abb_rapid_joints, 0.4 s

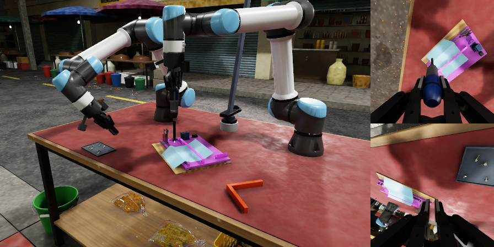R joints -4 31 83 82 72 -3, 612 -249 120, -49 34 -80, -19 -94 -29, 10. L joints 27 15 81 96 90 -47, 533 26 294, 0 -1 -100, -96 -27 0, 29. Camera 1262 600 482, -77 -55 -31, -58 81 0
T_ROB_R: MoveAbsJ [-4.0,31.3,82.8,81.5,71.8,-3.2], vmax, fine, tool0;
T_ROB_R: g_MoveTo 10.0;
T_ROB_L: MoveAbsJ [27.1,14.8,81.1,96.4,89.7,-47.4], vmax, fine, tool0;
T_ROB_L: g_MoveTo 29.3;

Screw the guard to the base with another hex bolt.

T_ROB_R: MoveAbsJ [-7.8,17.9,106.9,117.4,80.5,-14.8], vmax, fine, tool0;
T_ROB_L: MoveAbsJ [21.5,9.9,94.5,104.6,89.9,-47.3], vmax, fine, tool0;
T_ROB_L: g_MoveTo 0.0;
